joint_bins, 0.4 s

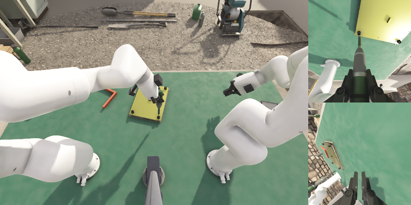R joints -54 14 19 127 32 71 -35, 423 -437 107, -1 70 -72, -33 -68 -66, 8. L joints 16 -22 31 141 43 46 108, 309 -31 235, -1 -46 -89, 100 -2 0, 30. Camera -90 -1 795, 55 -1 -84, -2 -100 0

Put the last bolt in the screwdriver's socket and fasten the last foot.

128 136 102 110 107 123 212 26 129 130 129 132 131 122 125 1
